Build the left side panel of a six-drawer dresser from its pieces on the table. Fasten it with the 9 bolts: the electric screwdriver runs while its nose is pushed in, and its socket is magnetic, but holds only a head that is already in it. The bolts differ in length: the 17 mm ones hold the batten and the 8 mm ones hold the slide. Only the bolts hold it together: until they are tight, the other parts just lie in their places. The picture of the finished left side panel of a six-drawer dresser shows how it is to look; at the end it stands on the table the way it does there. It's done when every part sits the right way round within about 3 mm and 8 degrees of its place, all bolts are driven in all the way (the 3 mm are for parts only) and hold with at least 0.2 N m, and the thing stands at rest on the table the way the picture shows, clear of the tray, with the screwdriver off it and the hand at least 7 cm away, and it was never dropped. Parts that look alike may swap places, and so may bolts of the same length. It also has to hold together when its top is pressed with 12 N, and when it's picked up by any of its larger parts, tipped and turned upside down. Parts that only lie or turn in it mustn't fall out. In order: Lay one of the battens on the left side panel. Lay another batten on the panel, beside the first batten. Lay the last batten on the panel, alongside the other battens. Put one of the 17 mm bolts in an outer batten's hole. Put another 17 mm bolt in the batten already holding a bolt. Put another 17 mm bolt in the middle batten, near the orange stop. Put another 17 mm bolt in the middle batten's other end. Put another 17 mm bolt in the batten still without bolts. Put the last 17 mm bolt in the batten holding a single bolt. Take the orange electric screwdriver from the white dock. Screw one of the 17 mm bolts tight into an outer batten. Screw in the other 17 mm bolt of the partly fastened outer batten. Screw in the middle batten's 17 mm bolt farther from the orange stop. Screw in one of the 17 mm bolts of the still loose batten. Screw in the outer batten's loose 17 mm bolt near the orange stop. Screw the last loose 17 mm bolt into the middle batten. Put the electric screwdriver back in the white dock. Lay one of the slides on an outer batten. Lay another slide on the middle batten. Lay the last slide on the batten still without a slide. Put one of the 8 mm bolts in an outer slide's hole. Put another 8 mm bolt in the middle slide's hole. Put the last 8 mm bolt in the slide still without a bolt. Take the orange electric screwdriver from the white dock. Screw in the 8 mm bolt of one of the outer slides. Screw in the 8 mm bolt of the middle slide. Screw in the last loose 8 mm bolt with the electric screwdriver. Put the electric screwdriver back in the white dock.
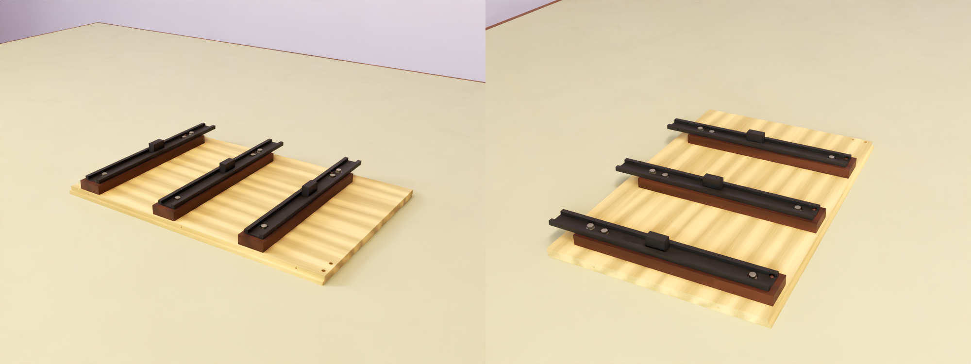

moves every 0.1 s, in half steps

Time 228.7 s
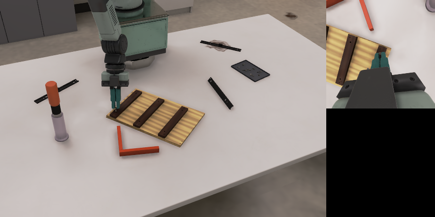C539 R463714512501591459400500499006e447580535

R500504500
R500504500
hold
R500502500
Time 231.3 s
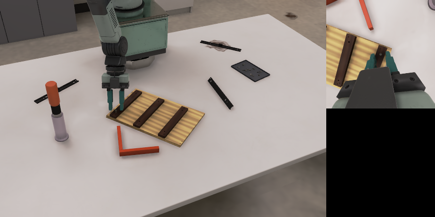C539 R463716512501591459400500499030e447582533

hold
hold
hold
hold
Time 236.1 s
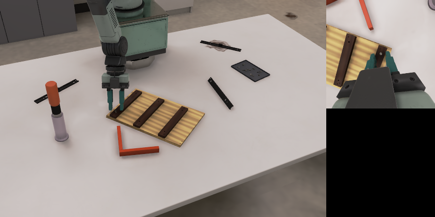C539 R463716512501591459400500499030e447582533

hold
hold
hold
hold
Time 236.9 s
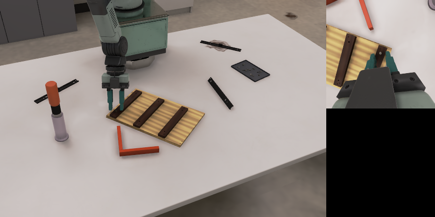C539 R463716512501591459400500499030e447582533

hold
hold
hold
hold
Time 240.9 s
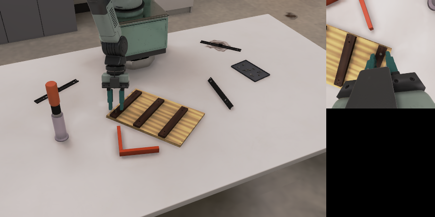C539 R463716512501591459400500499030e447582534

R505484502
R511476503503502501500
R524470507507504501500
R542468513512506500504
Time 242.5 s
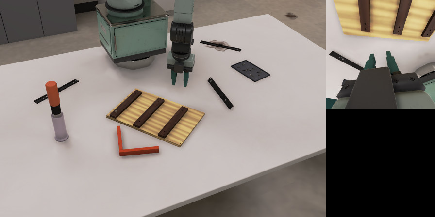C539 R524703539503599512403500524034e519570564

R579500568521510493500e533510527
R576500572523510492500
R570500573523510492500
R569502579523510492500
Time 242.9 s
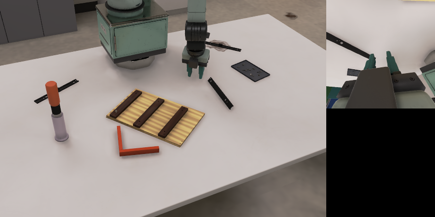C539 R540703554509596528405500531034e525572569

R567502579525510491500
R567502579525512491500
R567502575525512491500
R572502577525512488500
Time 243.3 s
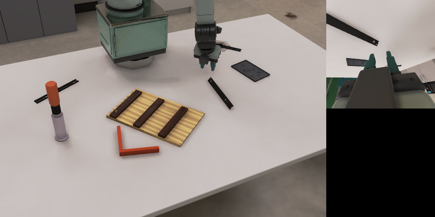C539 R555703571518588543408500539034e528574570

R577504574524512486500
R580506570524512486500
R583506564523512487500e524536494
R586506560523512487500
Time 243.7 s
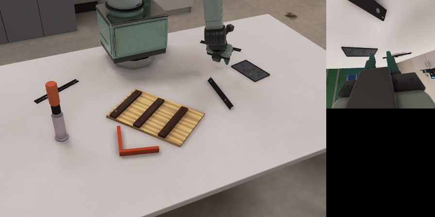C539 R572704586530577556412500547034e532581568

R584508556523512487500
R584512552522512486500
R579516548520512487500
R575520545518510488500
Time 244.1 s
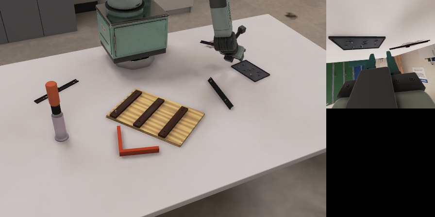C539 R589707598541565564416499554034e536591566

R560522538515508490500e521552497
R543522529511508491500
R525518516506506494500
R513514507503502496500
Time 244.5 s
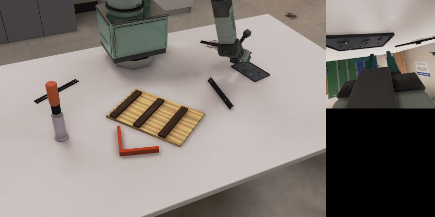C539 R598711603547558567418500558034e540601565

R505508502
hold
hold
hold
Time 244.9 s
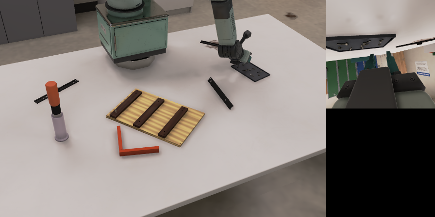C539 R598712603547557567418500558034e540602565

hold
hold
hold
hold
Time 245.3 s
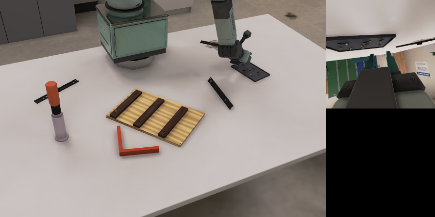C539 R598712603547557567418500558034e540602565

hold
hold
hold
hold
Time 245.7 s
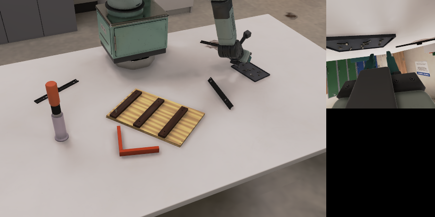C539 R598712603547557567418500558034e540602565

hold
hold
hold
hold
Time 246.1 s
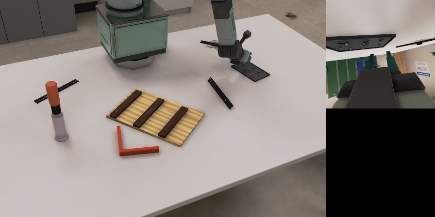C539 R598712603547557567418500558034e540602565

hold
hold
hold
hold
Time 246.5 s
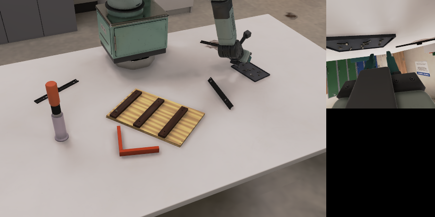C539 R598712603547557567418500558034e540602565

hold
hold
hold
hold
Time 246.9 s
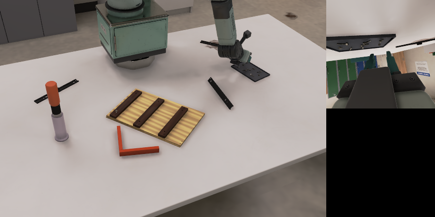C539 R598712603547557567418500558034e540602565

hold
hold
hold
hold
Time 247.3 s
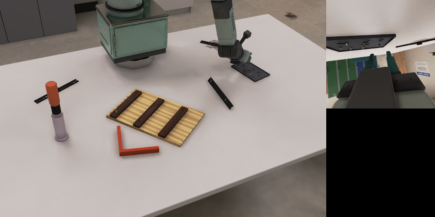C539 R598712603547557567418500558034e540602565

hold
hold
hold
hold
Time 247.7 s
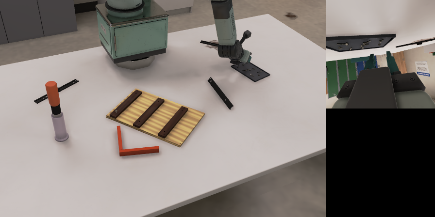C539 R598712603547557567418500558034e540602565

hold
hold
hold
hold
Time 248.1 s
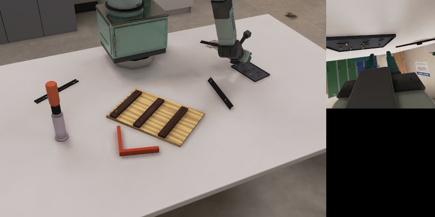C539 R598712603547557567418500558034e540602565

hold
hold
hold
hold
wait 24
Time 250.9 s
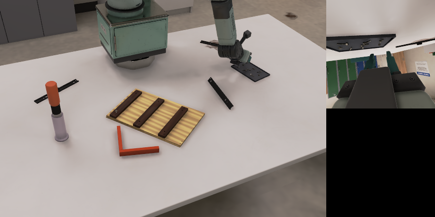C539 R598712603547557567418500558034e540602565

R500502500500500500477
R501504502
R502506503
R503510505500502500500
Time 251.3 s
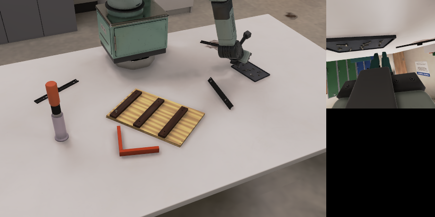C539 R598713604547557567418500558011e541603565

R503512505
R503514505
R502514503
R501514502
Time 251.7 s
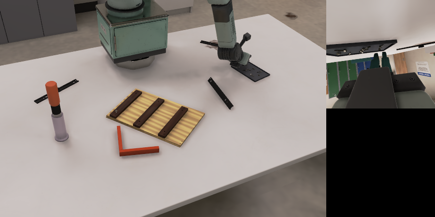C539 R599716604548557567419500558011e541606565

R501512502
R500512500
R500510500
R499508498
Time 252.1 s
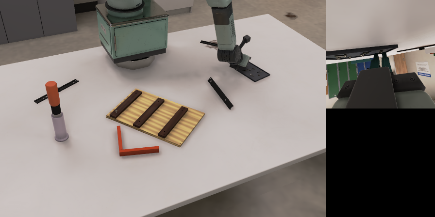C539 R599718605548557567419500558011e542608565

hold
R500502500
R500502500500500500489
hold
hold
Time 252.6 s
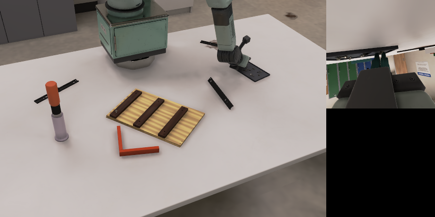C539 R599719604548557567419500558006e542609564

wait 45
R498500501
R498494501
R494484497498502501500
R486474492497502502500
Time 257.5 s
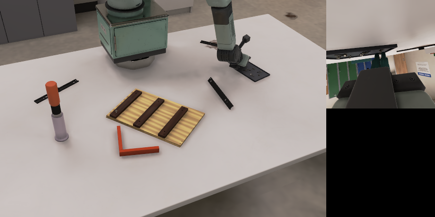C539 R598717604548558566419500559006e541607564

R473468485492504507500
R458464478490506510500
R441462468484510513500e474422510
R428462460481512515500
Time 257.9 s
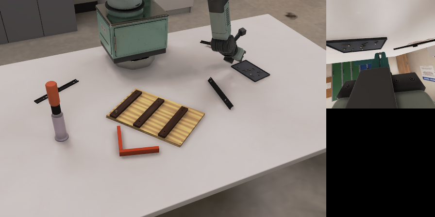C539 R589710599547566558422500563006e537593565

R419466458480512518500
R414470456479514521500
R411476455478514522500
R411480455478514522500
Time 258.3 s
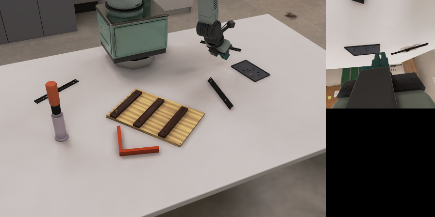C539 R571703590543580542429500571006e528576568

R409484455479514523500
R407486451480514525500
R408488450481514524500
R409490452481514524500
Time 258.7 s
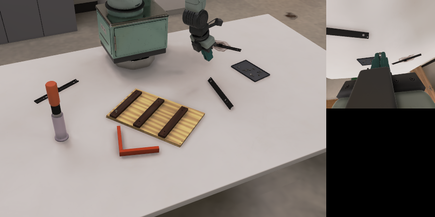C539 R552699580532591525437500578006e521565572

R410492454482514526500
R411494451482516526500
R409496447482516529500e483480511
R411498447483514528500
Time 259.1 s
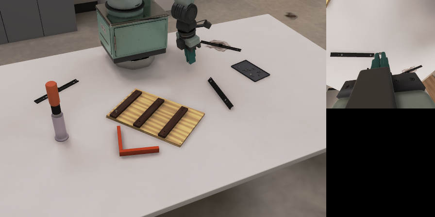C539 R532698569516598510446500584006e515560574

R413502446483514528500
R413506446483516528500
R413510443484516529500
R414512440486514528500
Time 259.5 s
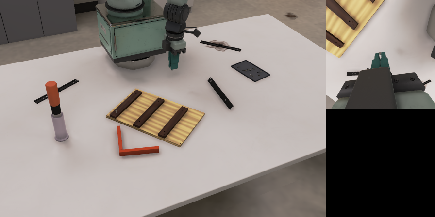C539 R514699557496600498456500590006e518560577

R415516442488514527500
R411522447489514529500
R413526454489514529500
R418528463489512526500
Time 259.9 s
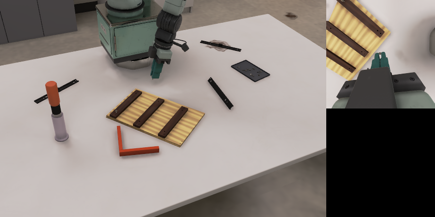C539 R495703546476597491466500594006e528570576

R429530471492510523500
R443532479494508517500
R461530487495506512500
R478524494498504508500
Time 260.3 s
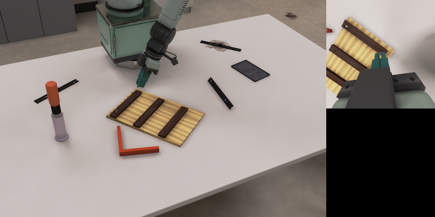C539 R482709541463592489472500596006e531580567

R492516498
R497510499
R499506498
hold
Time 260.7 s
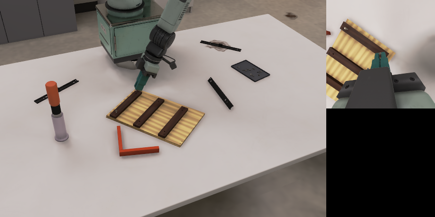C539 R481712540461591489473500596006e531583565

hold
hold
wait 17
R500502500
R500506500
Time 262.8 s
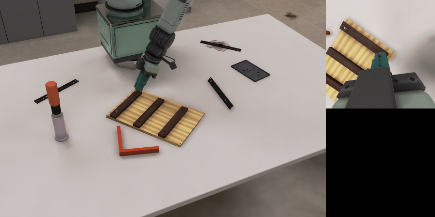C539 R481712540461591489472500596006e531583565

R500508500
R501510502
R501510502
R500508500
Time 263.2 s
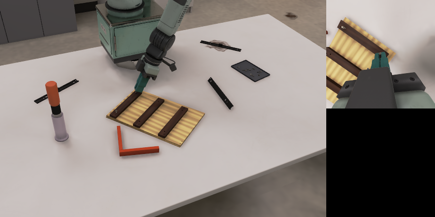C539 R481714541461591489473500596006e529584562

R500506500
R500504500
R500502500
R500502500
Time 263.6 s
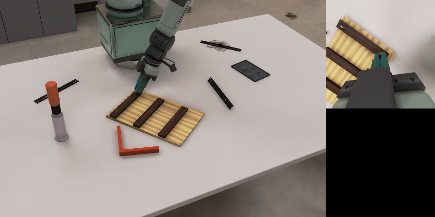C539 R481715541461591489472500596006e529584561

hold
R500502500
R500502500
hold
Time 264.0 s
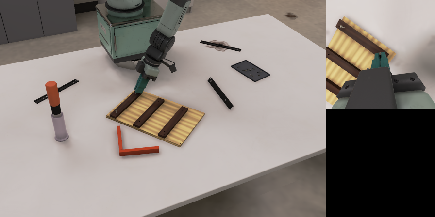C539 R481715541461591489472500596006e528585560

R500502500
hold
R500502500
R500502500
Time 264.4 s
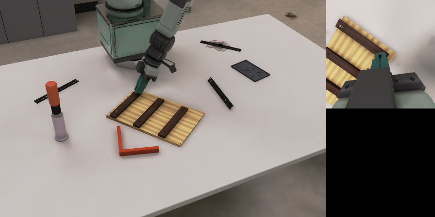C539 R481716541461591489472500596006e528585559

hold
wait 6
R500500500500500500524
hold
hold
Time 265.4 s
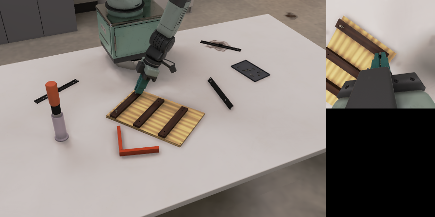C539 R481716541461591489472500596014e528585559

hold
hold
hold
hold
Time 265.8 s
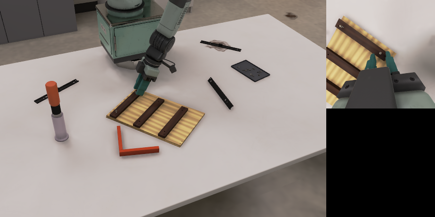C539 R481716541461591489472500596030e528585559

hold
hold
hold
hold
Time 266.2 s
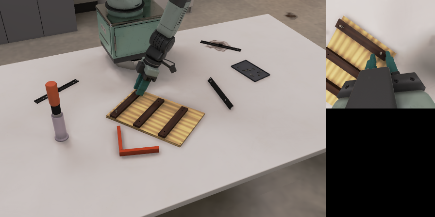C539 R481716541461591489472500596030e528585559

hold
hold
hold
hold
